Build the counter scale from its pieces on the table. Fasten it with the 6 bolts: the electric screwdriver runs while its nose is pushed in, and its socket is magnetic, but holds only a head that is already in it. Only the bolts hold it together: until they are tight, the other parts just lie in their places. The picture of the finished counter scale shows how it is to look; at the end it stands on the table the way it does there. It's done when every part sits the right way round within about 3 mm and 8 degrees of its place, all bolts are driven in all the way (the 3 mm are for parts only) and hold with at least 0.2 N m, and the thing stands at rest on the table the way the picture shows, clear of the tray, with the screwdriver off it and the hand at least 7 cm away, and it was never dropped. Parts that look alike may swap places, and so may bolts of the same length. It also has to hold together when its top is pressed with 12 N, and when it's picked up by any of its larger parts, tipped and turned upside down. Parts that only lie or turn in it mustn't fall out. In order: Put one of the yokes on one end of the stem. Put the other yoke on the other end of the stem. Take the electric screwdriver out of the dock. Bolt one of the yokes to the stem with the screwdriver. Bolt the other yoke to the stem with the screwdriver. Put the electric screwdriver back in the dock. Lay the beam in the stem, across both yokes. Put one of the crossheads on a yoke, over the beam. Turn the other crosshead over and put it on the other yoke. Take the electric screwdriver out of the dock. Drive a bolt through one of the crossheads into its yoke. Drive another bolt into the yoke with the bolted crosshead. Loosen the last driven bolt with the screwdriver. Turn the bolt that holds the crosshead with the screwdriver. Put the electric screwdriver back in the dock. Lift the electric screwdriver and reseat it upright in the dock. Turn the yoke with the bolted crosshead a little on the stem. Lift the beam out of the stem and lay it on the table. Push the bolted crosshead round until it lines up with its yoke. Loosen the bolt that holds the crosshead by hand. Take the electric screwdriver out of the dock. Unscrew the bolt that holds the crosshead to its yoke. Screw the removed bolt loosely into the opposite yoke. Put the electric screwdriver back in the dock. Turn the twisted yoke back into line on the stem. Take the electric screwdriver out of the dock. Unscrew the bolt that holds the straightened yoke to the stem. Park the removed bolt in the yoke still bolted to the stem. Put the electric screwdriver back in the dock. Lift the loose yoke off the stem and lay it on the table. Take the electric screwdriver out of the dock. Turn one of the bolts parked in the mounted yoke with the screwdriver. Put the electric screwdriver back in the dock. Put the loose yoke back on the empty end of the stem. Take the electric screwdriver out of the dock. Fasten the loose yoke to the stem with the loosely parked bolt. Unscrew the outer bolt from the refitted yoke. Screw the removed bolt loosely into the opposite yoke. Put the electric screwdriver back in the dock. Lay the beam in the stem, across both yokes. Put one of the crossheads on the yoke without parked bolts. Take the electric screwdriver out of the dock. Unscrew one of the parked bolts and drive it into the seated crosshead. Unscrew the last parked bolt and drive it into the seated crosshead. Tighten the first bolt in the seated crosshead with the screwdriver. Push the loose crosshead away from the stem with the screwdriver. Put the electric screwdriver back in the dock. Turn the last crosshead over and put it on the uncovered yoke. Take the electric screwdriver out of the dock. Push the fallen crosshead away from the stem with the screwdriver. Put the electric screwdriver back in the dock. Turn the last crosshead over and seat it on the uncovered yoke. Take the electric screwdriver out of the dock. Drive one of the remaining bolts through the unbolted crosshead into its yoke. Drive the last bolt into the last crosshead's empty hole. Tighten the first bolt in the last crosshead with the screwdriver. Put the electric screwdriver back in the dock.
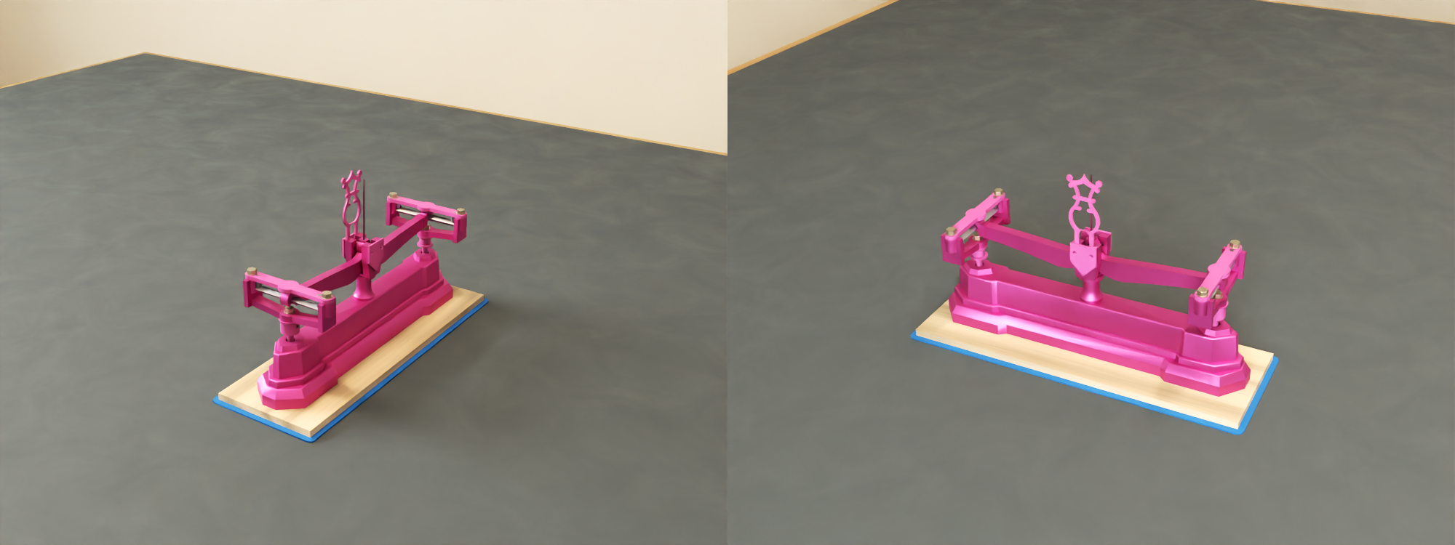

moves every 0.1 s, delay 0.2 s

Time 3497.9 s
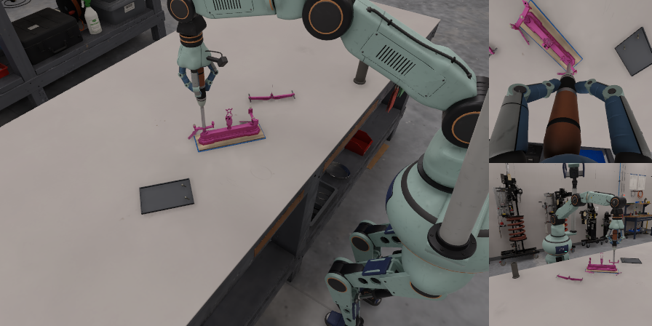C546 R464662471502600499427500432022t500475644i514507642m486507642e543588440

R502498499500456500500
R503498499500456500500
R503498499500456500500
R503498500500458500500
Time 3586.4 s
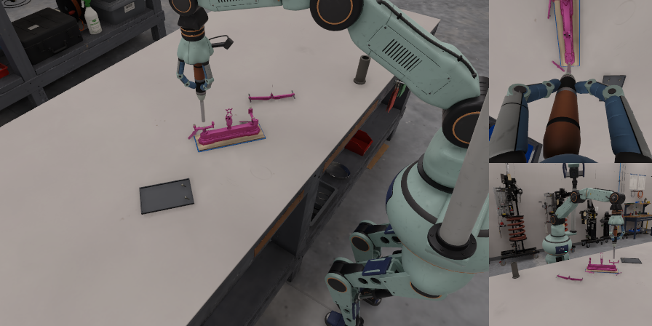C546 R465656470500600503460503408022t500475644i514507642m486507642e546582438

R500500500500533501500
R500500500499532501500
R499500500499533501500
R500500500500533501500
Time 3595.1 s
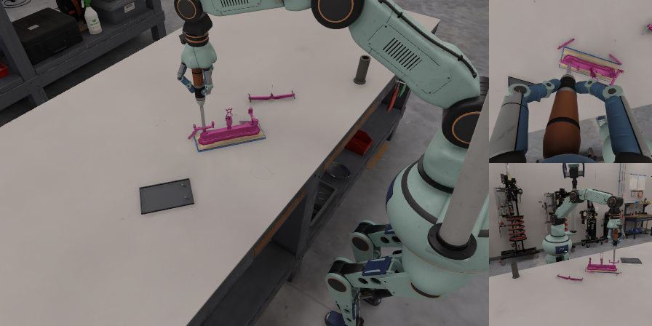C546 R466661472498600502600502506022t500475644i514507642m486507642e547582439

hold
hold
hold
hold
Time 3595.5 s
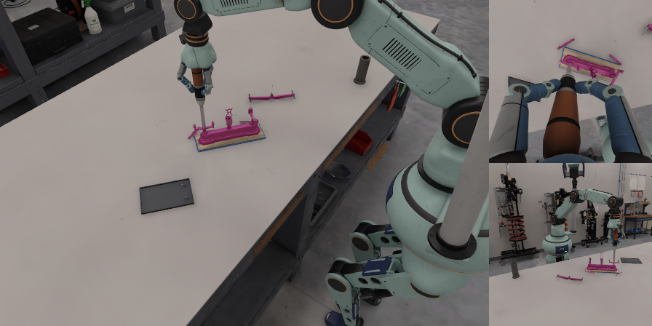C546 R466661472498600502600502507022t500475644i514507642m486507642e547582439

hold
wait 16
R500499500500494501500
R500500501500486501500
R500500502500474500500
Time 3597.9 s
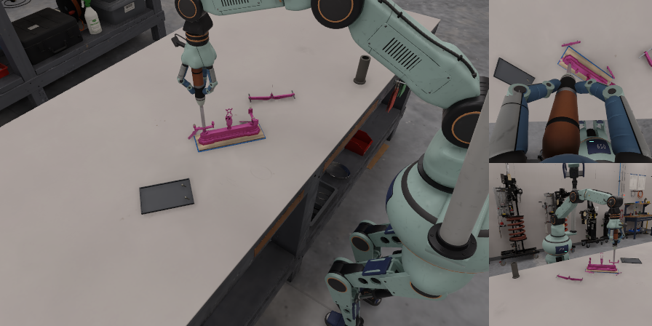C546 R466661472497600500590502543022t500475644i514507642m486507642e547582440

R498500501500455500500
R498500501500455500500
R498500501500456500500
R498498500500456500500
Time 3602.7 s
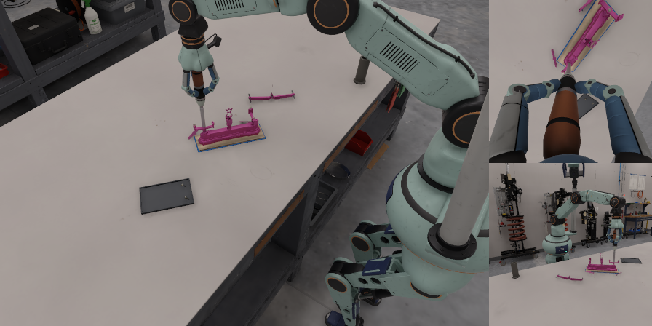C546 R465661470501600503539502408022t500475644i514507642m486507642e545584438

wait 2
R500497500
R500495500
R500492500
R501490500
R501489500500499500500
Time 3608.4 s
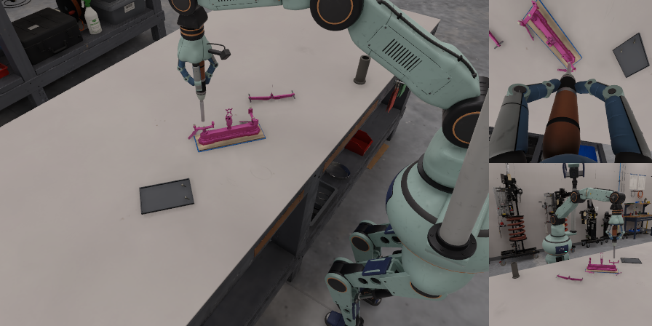C546 R464655470499600503417501444022t500475644i514507642m486507642e546582437

R500500500500532501500
R500500500499532502500
R500500501499533502500
R500500501500533501500
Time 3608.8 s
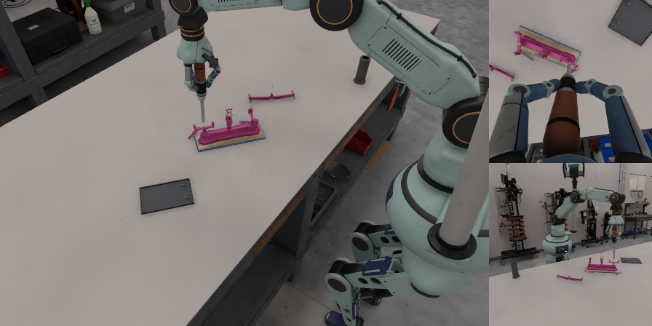C546 R464656470499600502400499497022t500475644i514507642m486507642e546582438

R500501500500533501500
R500500500499533501500
R500500501499533501500
R500501502499533501500
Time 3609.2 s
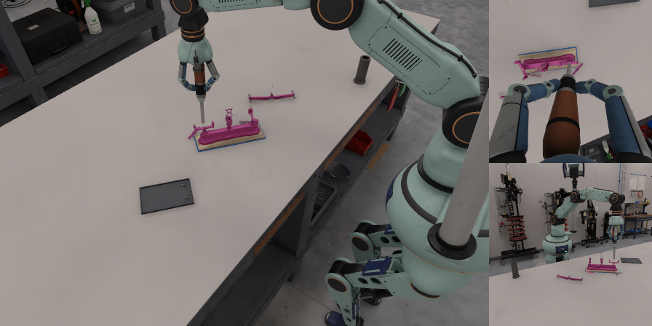C546 R464656470498600502411497546022t500475644i514507642m486507642e546582438

R500501501499533501500
R501500500499533501500
R501500500499532501500
R501500501500533501500
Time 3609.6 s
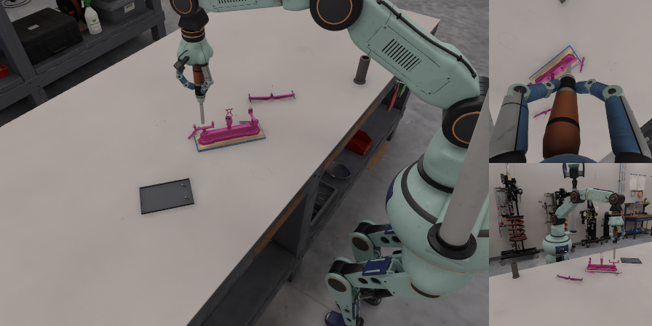C546 R464657470498600502445497583022t500475644i514507642m486507642e546582438

R501501502500533501500
R501501501499532501500
R502500501499533501500
R502500501499533501500
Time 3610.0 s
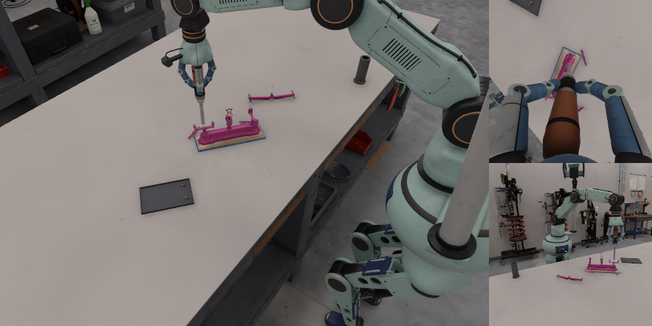C546 R465658471498600502492498600022t500475644i514507642m486507642e546582438

R501500500499533501500
R501500500499533501500
R501501500499532501500
R502501501499532501500
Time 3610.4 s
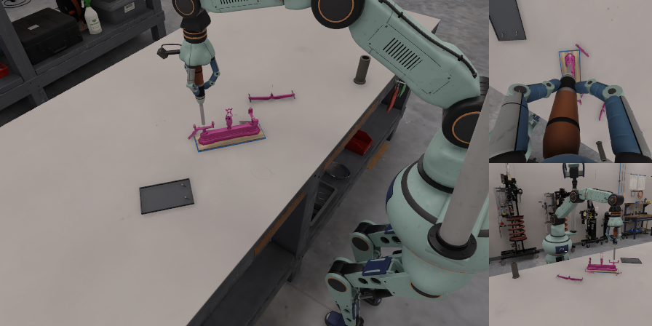C546 R465658471498600502542499591022t500475644i514507642m486507642e547581438

R502501501499533501500
R501500500499533501500
R501501500499533501500
R501501500499533501500
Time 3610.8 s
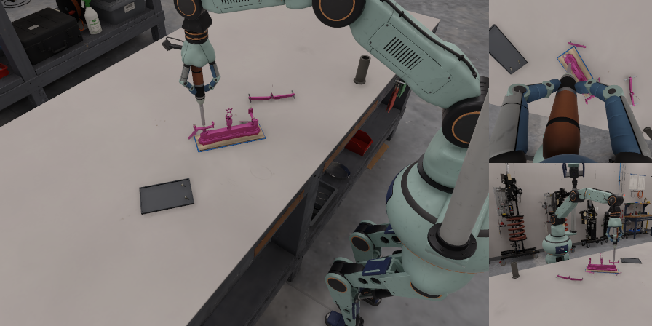C546 R466659472497600502580501560022t500475644i514507642m486507642e547581439

R501500500499529501500
R501500499499525500500
R501500499499519500500
R501500500500513500500
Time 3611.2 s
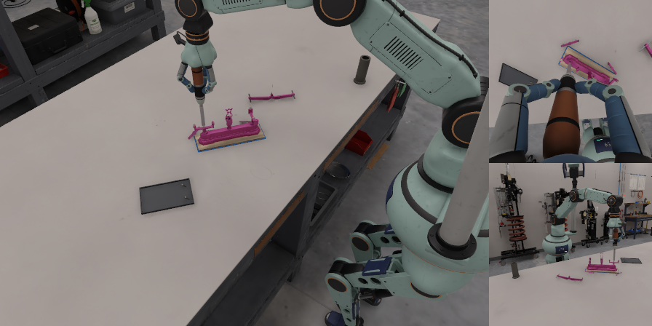C546 R466659471497600502598502518022t500475644i514507642m486507642e547580439

R501499501500506500500
R500499500
hold
R500499500500500500500
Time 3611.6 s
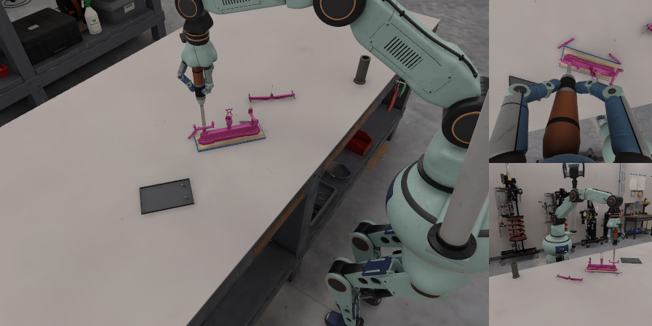C546 R466660472498600502600502507022t500475644i514507642m486507642e547580439

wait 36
Rm520482483
hold
hold
hold
hold
R500500500
R500501500
R500502500
R500503500
R500503500
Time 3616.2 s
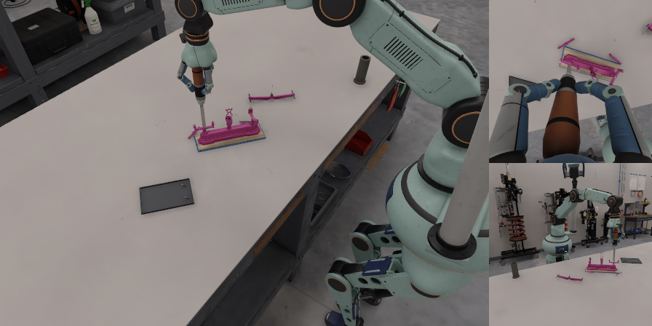C546 R466660472498600502600502506022t500475644i514507642m486507642e547581439

R500499500
Rt500528485
hold
hold
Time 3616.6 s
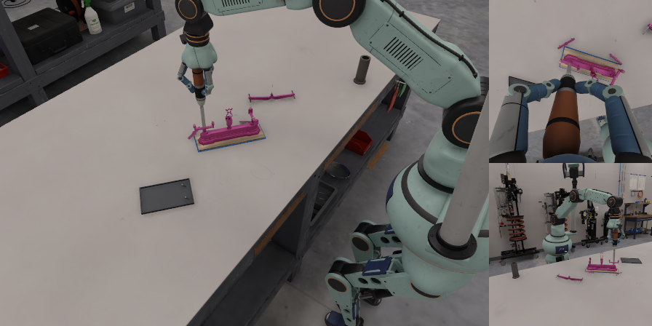C546 R466660472498600502600502506022t500475644i514507642m486507642e547581439

hold
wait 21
R500498500
R500497501
Rt500528484
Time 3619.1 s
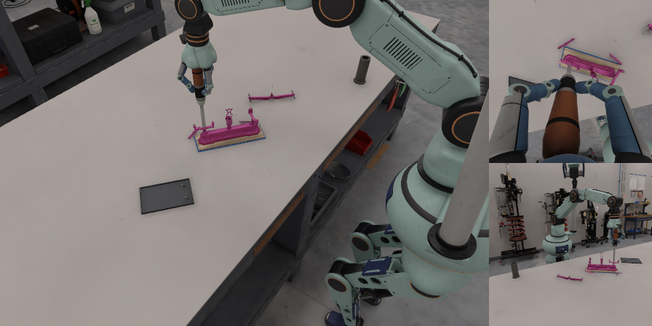C546 R466660472498600502600502506022t500475644i514507642m486507642e547581439

hold
R500500500
R499501500
R500502500
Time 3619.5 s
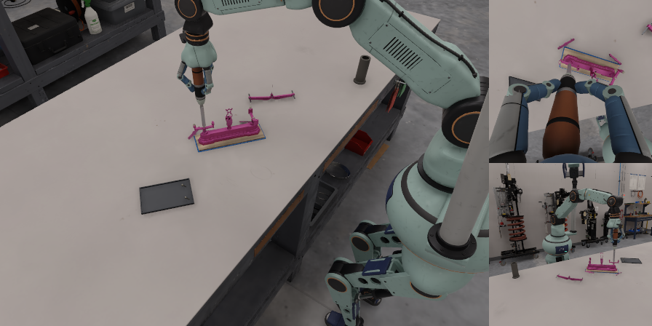C546 R466660472498600502600502507022t500475644i514507642m486507642e547581439

hold
R500499500t500528485
hold
hold
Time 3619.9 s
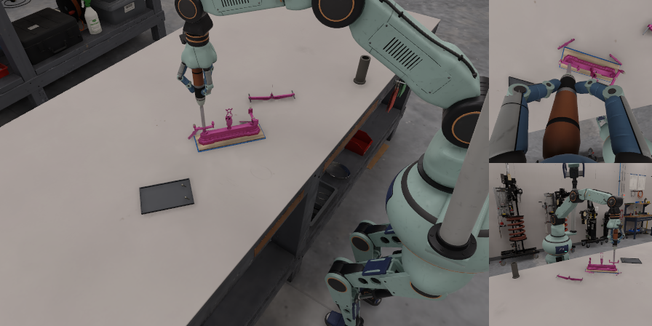C546 R466661472498600502600502506022t500475644i514507642m486507642e547581439

Rt500528484
hold
hold
hold
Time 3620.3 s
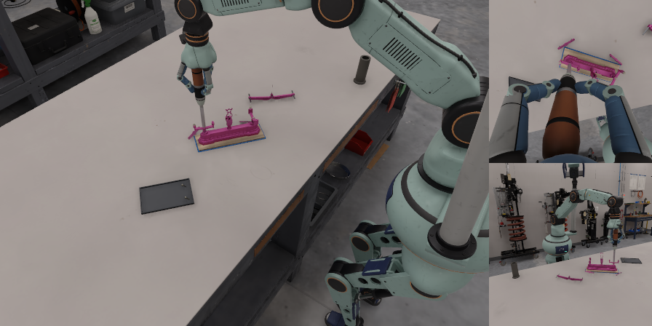C546 R466661472498600502600502506022t500475644i514507642m486507642e547581439

hold
hold
hold
hold
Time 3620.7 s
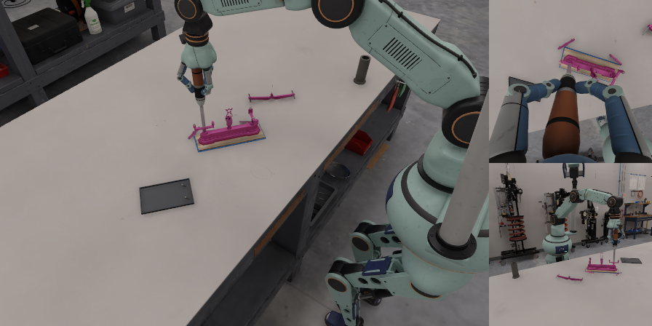C546 R466661472498600502600502506022t500475644i514507642m486507642e547581439

hold
hold
hold
hold
hold
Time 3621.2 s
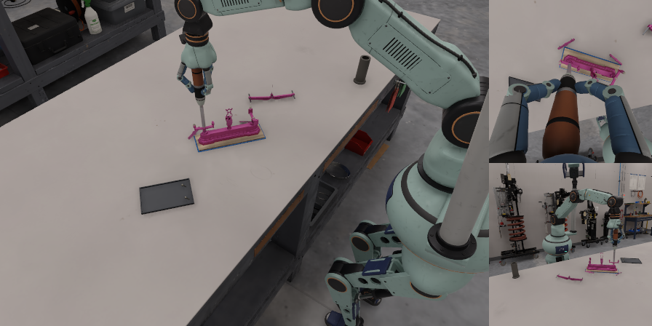C546 R466661472498600502600502506022t500475644i514507642m486507642e547581439

hold
hold
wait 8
R501499500500498501500
R500500500500490501500
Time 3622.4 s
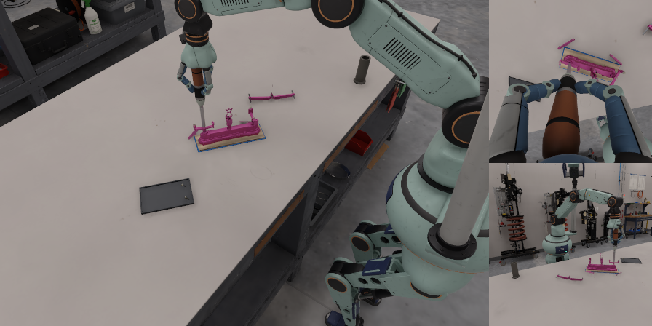C546 R466661472498600502600502506022t500475644i514507642m486507642e547581439

R500500501500480500500
R500500502500468500500
R499500502500460500500
R498500502500457500500
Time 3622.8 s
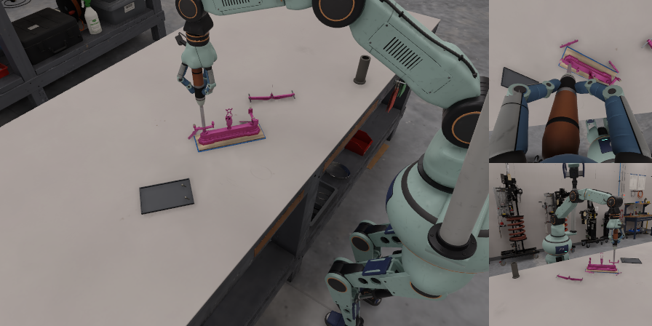C546 R466661472497600501593503536022t500475644i514507642m486507642e547581439

R498501502500456500500
R498501501500456500500
R498501501500455500500
R498500501500455500500
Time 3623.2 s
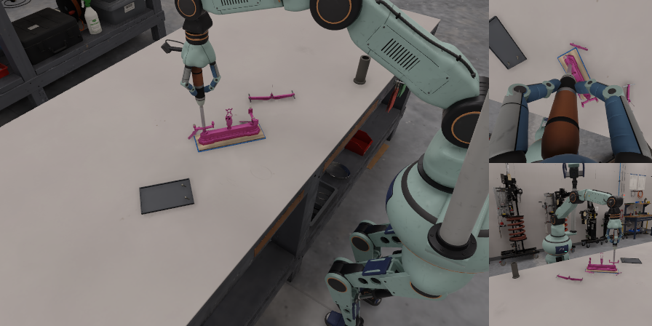C546 R465661473497600498551503586022t500475644i514507642m486507642e546584440

R498499501500456500500
R498499500500456500500
R498499500500455500500t500528485
R497499499500456501500
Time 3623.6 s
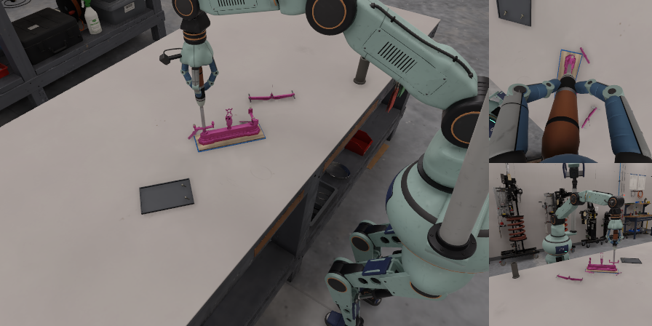C546 R464661473499600497485503599022t500475644i514507642m486507642e544587441

R498499499500456500500
R498499499500456500500
R499499498500456500500
R499499498500456500500
